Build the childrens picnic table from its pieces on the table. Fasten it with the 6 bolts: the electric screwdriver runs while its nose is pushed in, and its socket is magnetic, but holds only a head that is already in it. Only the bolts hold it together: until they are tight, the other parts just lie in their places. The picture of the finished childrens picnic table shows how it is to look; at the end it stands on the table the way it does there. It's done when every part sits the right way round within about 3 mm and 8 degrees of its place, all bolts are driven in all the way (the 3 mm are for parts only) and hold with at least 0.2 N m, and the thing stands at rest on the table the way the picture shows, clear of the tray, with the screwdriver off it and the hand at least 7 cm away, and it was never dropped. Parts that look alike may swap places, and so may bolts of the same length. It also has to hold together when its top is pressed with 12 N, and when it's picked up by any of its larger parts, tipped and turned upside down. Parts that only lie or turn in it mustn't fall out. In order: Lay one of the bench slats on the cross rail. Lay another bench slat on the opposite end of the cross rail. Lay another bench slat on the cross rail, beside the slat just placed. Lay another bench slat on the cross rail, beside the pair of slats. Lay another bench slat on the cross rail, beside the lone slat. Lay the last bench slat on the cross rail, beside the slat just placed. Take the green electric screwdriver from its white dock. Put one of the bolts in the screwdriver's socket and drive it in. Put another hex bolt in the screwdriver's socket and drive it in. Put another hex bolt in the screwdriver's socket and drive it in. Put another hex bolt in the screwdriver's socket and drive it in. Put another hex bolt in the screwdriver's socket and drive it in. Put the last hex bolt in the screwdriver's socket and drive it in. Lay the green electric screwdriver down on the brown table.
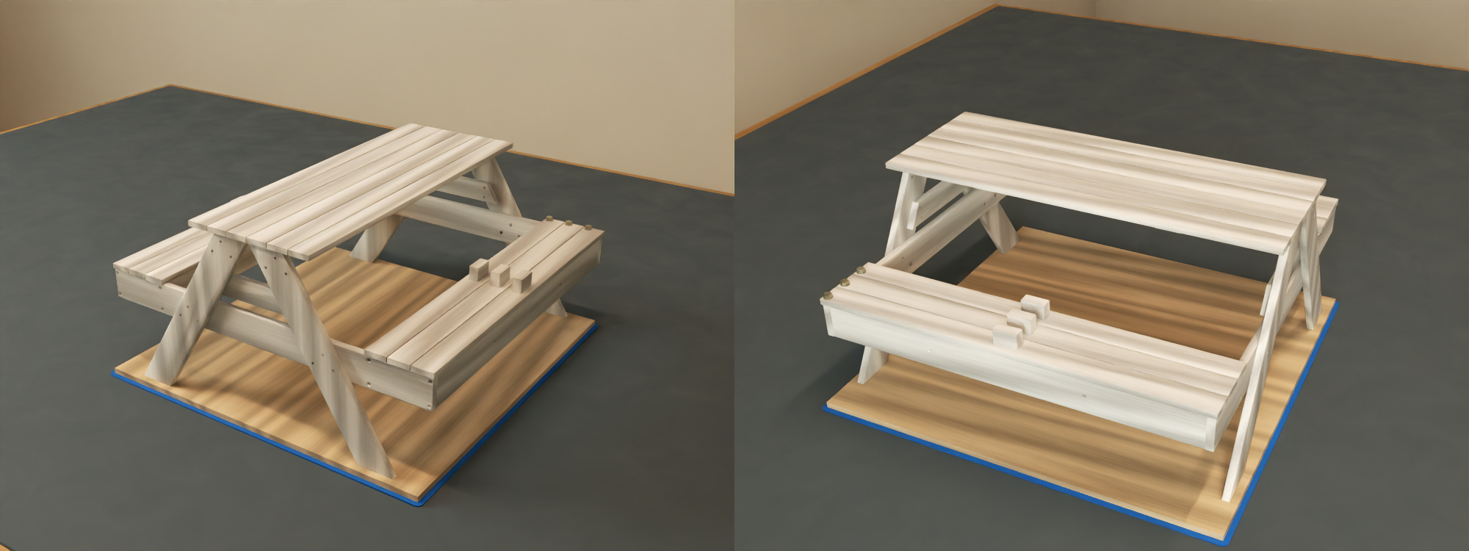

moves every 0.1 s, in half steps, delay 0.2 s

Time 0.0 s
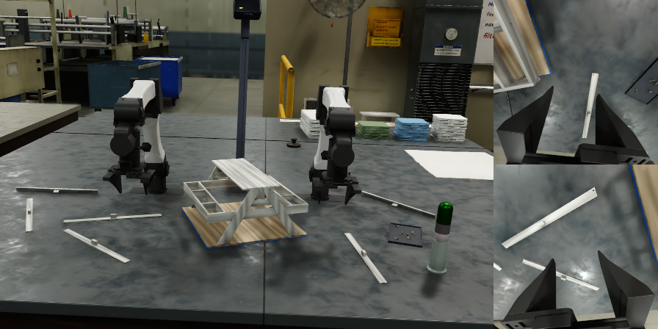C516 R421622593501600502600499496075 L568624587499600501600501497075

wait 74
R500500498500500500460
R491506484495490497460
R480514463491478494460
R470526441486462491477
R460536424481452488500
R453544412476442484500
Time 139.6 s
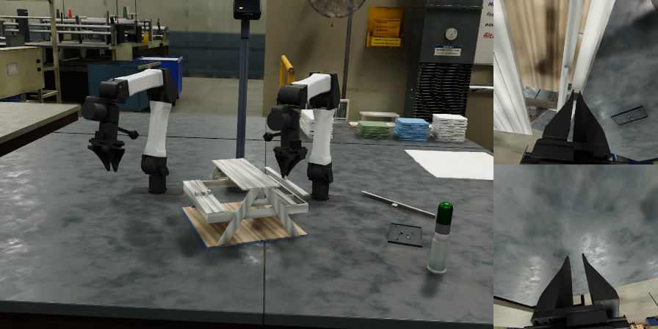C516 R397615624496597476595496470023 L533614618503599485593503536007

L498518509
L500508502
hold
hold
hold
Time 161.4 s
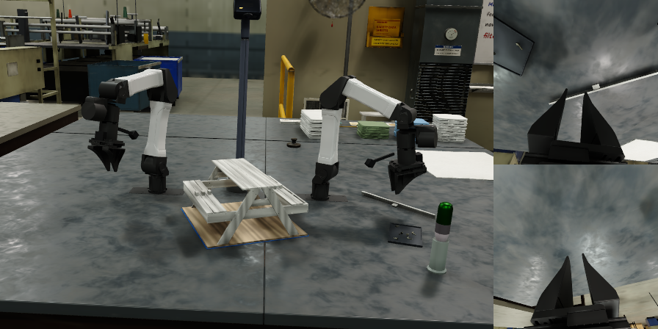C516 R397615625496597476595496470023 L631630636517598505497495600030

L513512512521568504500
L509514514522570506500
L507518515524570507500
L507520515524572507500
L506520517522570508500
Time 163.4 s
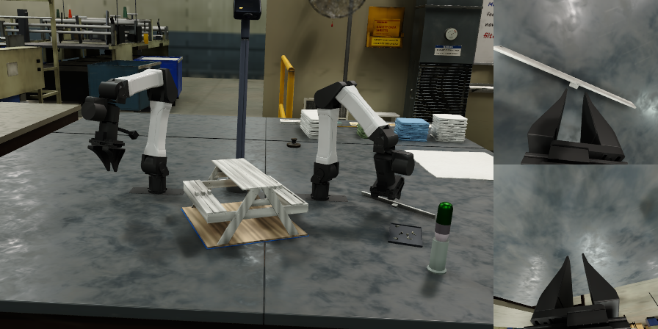C516 R397615625496597476595496470023 L635639650530592526575494434030

L506508507508520500500
hold
hold
hold
hold
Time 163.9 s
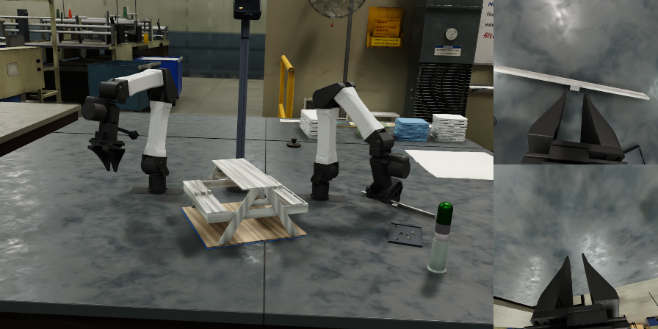C516 R397615625496597476595496470023 L636641651531591527566499424030

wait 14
L503502504
L503512504
L503520505502502498500
L506524507
L506526511
L505524513
L504518511504500501500
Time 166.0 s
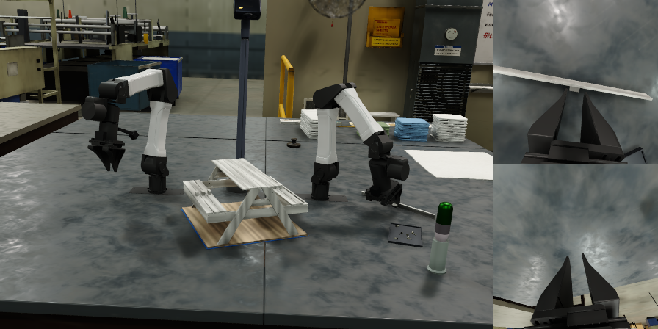C516 R397615625496597476595496470023 L636645651533591526565498424030

L502512508
hold
L503504504504502499497
hold
L501502504502500500497
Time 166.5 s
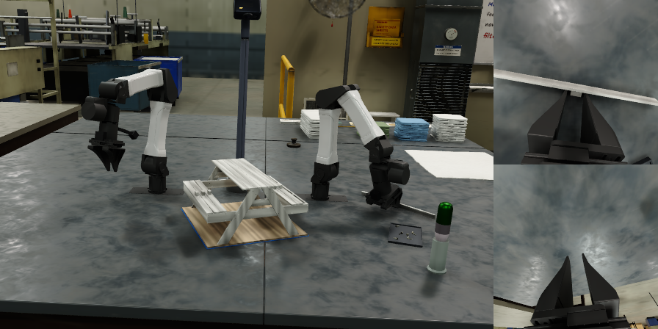C516 R397615625496597476595496470023 L637647652532591527565499424027

L501502504
L501502504502500500497
hold
L500502502502500500497
hold
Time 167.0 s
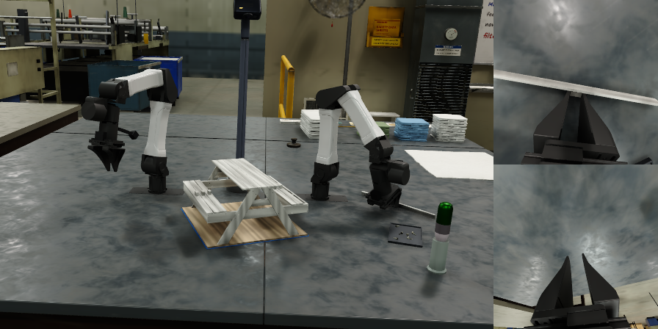C516 R397615625496597476595496470023 L637647652532591527565500424021

L501502504502500500497
hold
L501502504502500500497
L501502504502500500497
hold
L500502502502500500497
hold
L501502504
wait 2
L500502502500500500500
L502498502493498507500
L502492500487496515500
L502488500478492521500
L504484497474490524500
